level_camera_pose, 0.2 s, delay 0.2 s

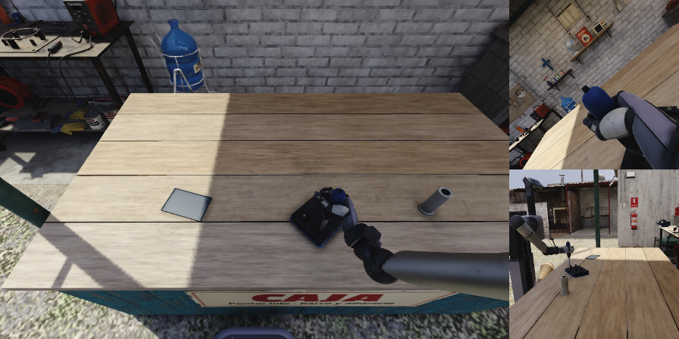R 162 475 315, -87 -1 50, 50 7 86, 0, tips 12 40 101, 17 38 103, 4 39 102, -10 37 98. Base. Head 0 50. Camera 663, 0 76 64, 100 0 0
R541619329413499550550507586000t500500500i500500500m500500500r500500500 B500500500 E500500

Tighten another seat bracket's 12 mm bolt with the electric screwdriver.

R541620329413498550550508586000t512523487i498477484m500495497r501498499
